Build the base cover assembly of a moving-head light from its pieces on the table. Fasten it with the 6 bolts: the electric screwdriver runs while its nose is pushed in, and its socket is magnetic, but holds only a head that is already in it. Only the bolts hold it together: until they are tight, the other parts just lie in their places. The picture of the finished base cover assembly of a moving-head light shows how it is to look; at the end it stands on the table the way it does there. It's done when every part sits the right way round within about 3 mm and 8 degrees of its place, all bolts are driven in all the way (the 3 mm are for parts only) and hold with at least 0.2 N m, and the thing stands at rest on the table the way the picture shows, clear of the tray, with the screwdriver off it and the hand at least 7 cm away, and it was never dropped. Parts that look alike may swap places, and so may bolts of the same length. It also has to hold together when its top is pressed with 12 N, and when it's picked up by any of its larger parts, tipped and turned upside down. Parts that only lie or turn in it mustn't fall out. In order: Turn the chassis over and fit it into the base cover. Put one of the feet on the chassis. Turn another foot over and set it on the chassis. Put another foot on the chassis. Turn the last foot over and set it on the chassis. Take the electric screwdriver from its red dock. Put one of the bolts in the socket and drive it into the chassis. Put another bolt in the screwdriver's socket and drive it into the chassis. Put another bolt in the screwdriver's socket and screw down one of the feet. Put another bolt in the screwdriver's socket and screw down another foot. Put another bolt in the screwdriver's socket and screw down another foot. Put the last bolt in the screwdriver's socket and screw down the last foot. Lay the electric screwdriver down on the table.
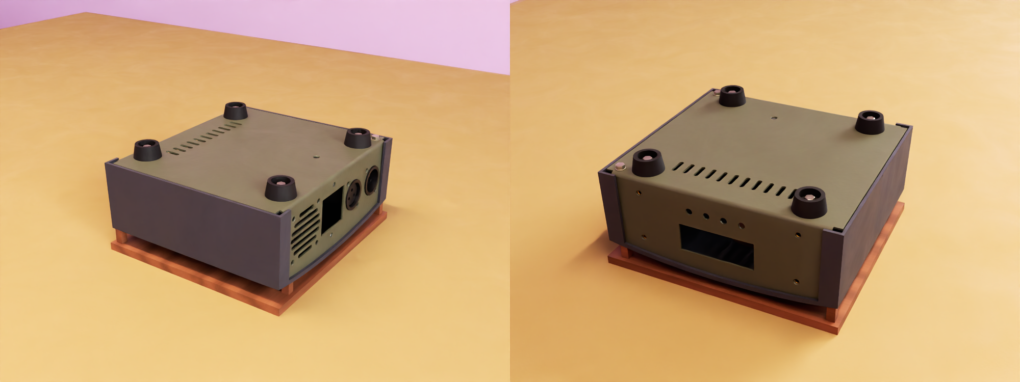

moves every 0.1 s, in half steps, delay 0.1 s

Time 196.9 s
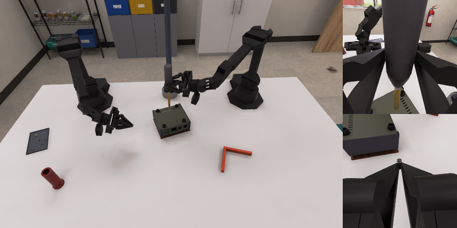C546 R455671396589546501505493400002 L494630425401509510510500600034

R652474487508486463500 L552380442490482515500
R655474488510484462500 L564376419489474513500
R657474487511484463500 L572378402491470512500
R657476487514484464500 L577382397488468512500
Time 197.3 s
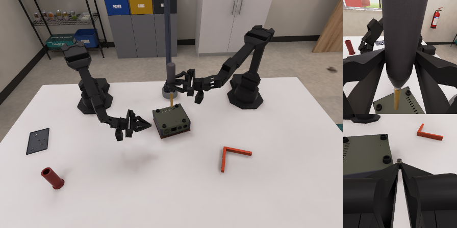C546 R478668394595529510511497401002 L499623417400508503503500600035

R651478488515484466500 L572402402490472511500
R639478493516486468500 L556436414492478507500
R619476498513488471500 L540468433496484505500
R589472501508490479500 L524494458499490503500
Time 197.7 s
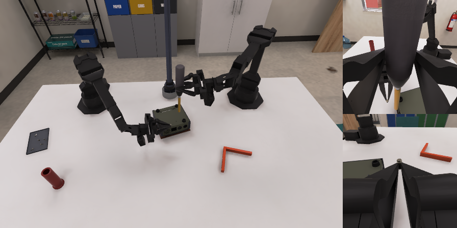C546 R500667392597512519519503402002 L508616400401507488488501599035

R559466502505494485500 L512510477502496503500
R535462500 L508504490
R519454501498500492500
R510442501493500492500
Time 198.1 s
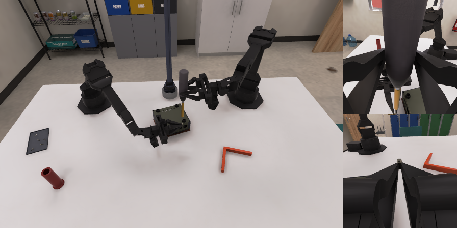C546 R511665392597504523523506403002 L511618395402508484484501599035

R506432503490500492500
R505424504
R503420505
R500420504
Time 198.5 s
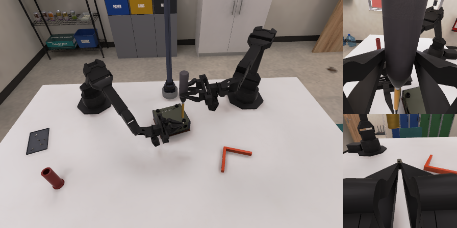C546 R512664393597503524523506403002 L511619395402508485485500599034

hold
R501428502
hold
hold
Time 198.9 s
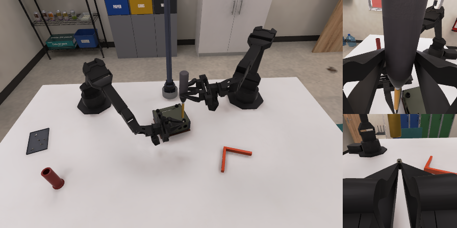C546 R512662393597503524524506403002 L511619395402508485485500599035

hold
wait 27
L504482502
L508488502
L512496500
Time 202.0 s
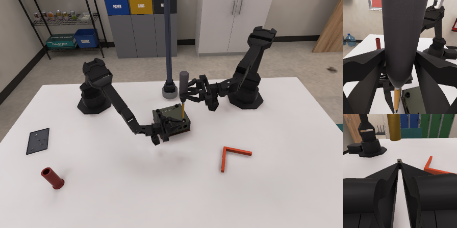C546 R512662393597503524524506403002 L511619395402508485485500599034

L514502501
L514506501
L515506503
L514504504
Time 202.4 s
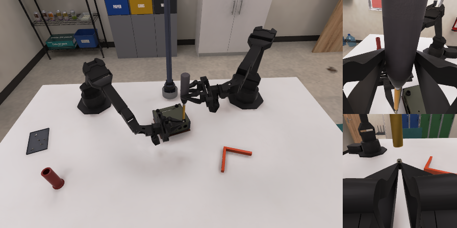C546 R512662393597503524524506403002 L513622395402508485485501599035

L511496503
L508490502
hold
hold
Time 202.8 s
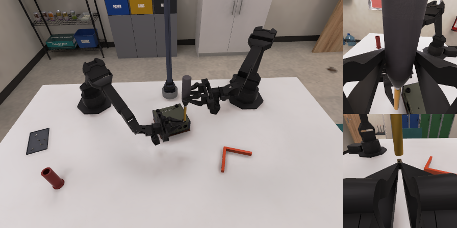C546 R512662393597503524524506403002 L514624395402508485485500599035

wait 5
L500480500
L493474495
L486470492
L484468493
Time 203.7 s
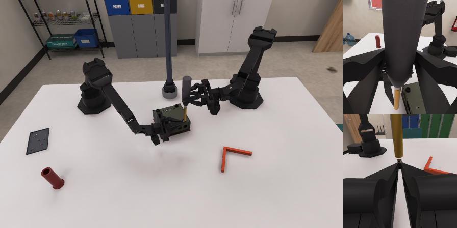C546 R512662393597503524524506403002 L514625395402508485485499599035

hold
hold
hold
L498470501
hold
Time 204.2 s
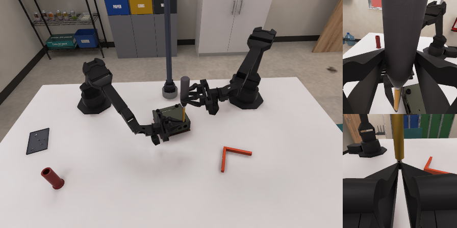C546 R512662393597503524524505403002 L512625394402508485485499599035

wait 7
L502468503
L503470505
L502478508
L502484508
L503484505
L506490503
L513514506
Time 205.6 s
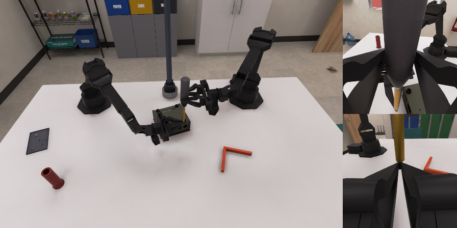C546 R512662393597503524524505403002 L512625394402508485484500599035

L517534506
L514534504
R500436500493502488507 L506524499
R500434500 L504514495
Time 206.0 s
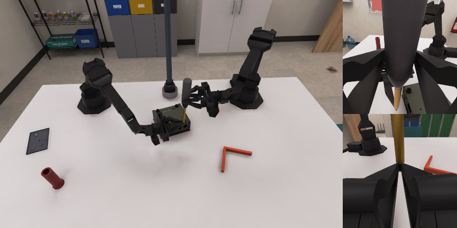C546 R512662393597505524524505403002 L514628395401505484485501599035

R500432500493502488507 L503510494
hold
hold
R500430500
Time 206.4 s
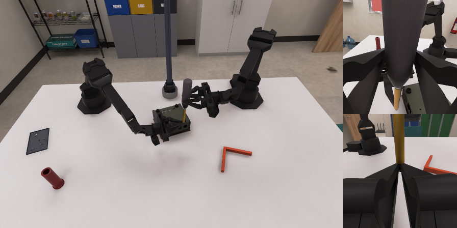C546 R512663393597505524524504403002 L514628395401505484484500599035

L497498495
L492478498
L488462500
L488462500
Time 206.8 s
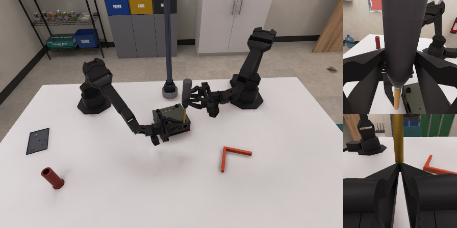C546 R512663393597505524523504403002 L514628394401506485484499599035

L492464502
L495466503
hold
hold
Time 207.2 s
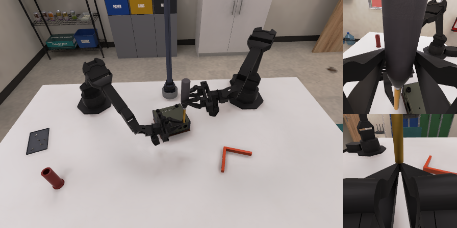C546 R512662393597504523523505403002 L513627394402508485484499599035

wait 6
L498470504
L499474505
L500480507
L504490507
L507504508
L510522506
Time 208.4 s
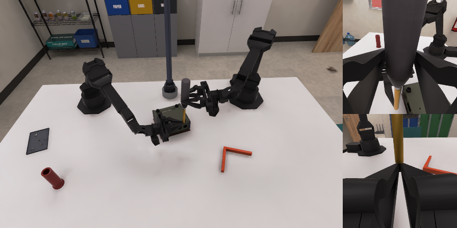C546 R512662393597504523523505403002 L513627394402508484484499599035

L512530505
L508530502
R502430503495500487500 L503524498
R502430503495500487507 L500516496
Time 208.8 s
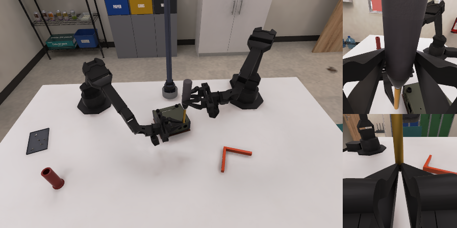C546 R512663393597505523523504403003 L514629395401505484484501599035

L500512493
L501510495
hold
L498512497
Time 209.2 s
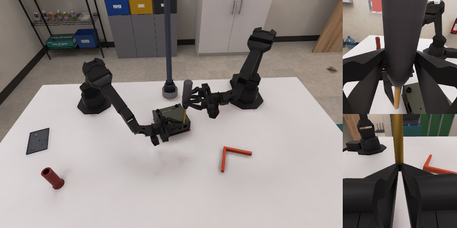C546 R512663393597505523523504403003 L515630395401504484484500599035

L494502497
L489476497
R505428504495500487490 L486458499
L487458501
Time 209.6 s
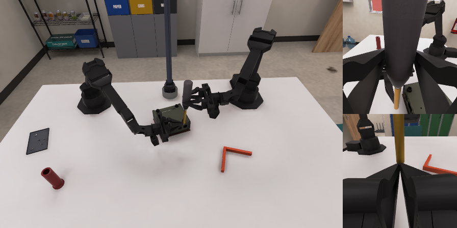C546 R512663393597505523523505403000 L515629394401505484484500599035

R500470500497500495500 L503480505496500505500
R500472500495500496500
hold
L506482503
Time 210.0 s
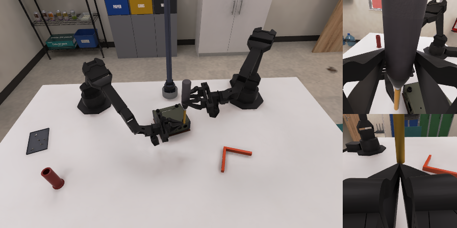C546 R512663392597505523523505403000 L514628394401507484484500599035

hold
hold
hold
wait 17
R500468500497500495514
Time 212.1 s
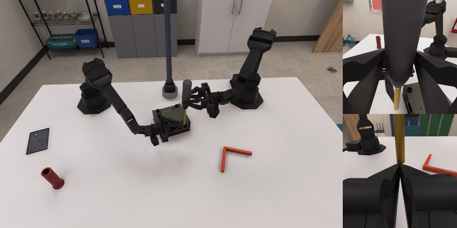C546 R512663392597505523523505403000 L514629394401506484484500599034

L504476502
R499470498 L503472501496500505500
R496476498 L504464502494500506500
R492478498500500496500 L506454506493500508500
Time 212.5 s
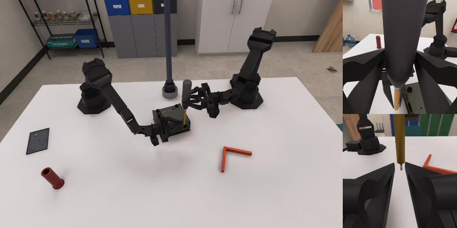C546 R512663392597506523523505403014 L514629394401506484484500599034

R480468498497500495500 L508446521491500508500
R470458501495498499500 L512440540489504509500
R470460513495494512500 L514454571490508506500
R479462531494488529500 L516468599490512503500
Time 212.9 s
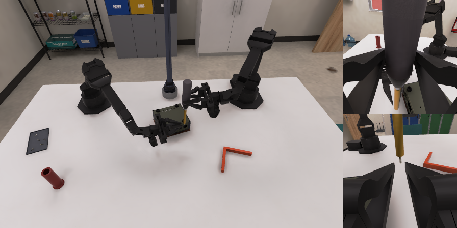C546 R509665392597507524523507403014 L515629395401506484484500599034

R497470555492486549500 L515488614494514501500
R513486574485490565500 L515500614494512501500
R523498586475496572500 L515502593494510501500
R526504589469504569500 L513502566495508503500
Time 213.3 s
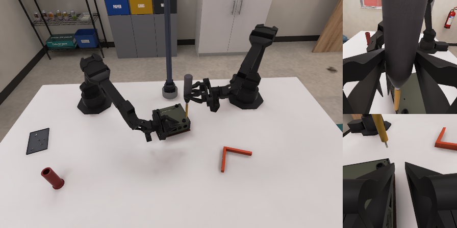C546 R508671400589535530526516405014 L516633409401510491491501600034

R522494573464510553500 L511508535498504504500
R518480554466510534500 L507516512499500503500
R512468532472506516500 L505512501500500504500
R507458517 L502506496
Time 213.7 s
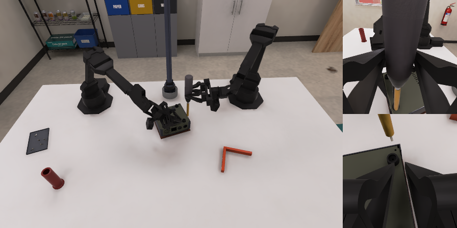C546 R511678412573565521518511402014 L517638415401511493493502600034

hold
hold
L502488499500498504500
hold
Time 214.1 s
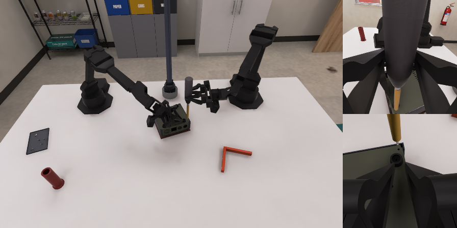C546 R511679413570569518517508402014 L517640414401512493493501600034

hold
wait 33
L502488499
L503492498
L506496499
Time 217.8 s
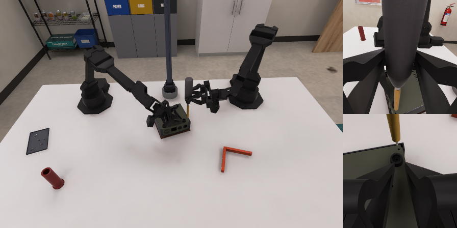C546 R511679413570569518517508402014 L517641414401512493493500600034

L506500499
L508502498
L506502499
L505500497
